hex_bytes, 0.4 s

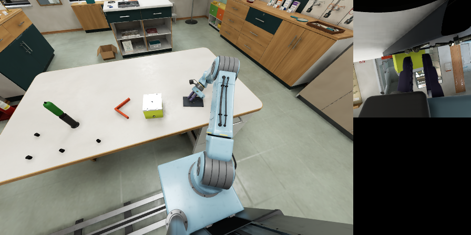R 94 619 619, -68 59 -44, 55 0 -84, 16. Base. Camera 1407, 0 81 58, 100 0 0

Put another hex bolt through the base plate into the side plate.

8897A17926C27FF71CC8C800800800
